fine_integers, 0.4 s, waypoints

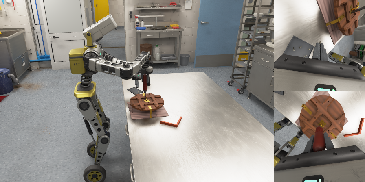R 453 -151 249, 0 0 -100, 87 -50 0, 31. L 420 133 81, 2 -68 -74, -60 -60 53, 2. Base. Camera 214 -1779 926, 10 90 -42, 99 -11 -1
45274,-15106,24890,-27159,-15731,-22,3113,41996,13343,8116,23012,-7593,3249,171,0,0,0

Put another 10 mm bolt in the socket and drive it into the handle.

45295,-15153,24456,-27158,-15731,-38,0,43093,8161,10175,16911,-11489,8041,11,0,0,-1
